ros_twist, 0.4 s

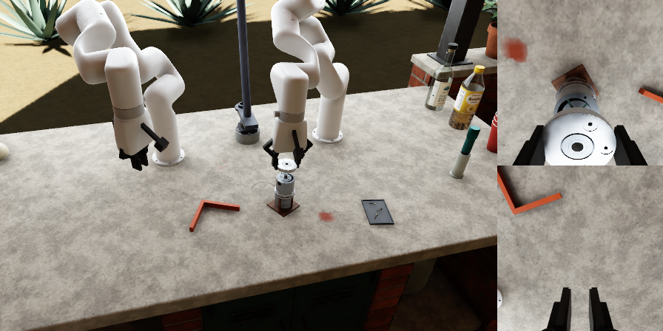R 431 -411 270, 0 0 -100, 72 -69 0, 17. L 424 20 185, 7 -5 -100, -2 -100 5, 61. Camera 1367 -335 930, -77 19 -61, 24 97 0

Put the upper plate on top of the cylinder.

right_twist: {linear: {x: 0.000, y: 0.000, z: 0.000}, angular: {x: 0.00, y: 0.00, z: 0.00}}
right_gripper: {position: 0.017}
left_twist: {linear: {x: -0.001, y: 0.003, z: -0.022}, angular: {x: -0.12, y: -0.15, z: 0.00}}
left_gripper: {position: 0.052}
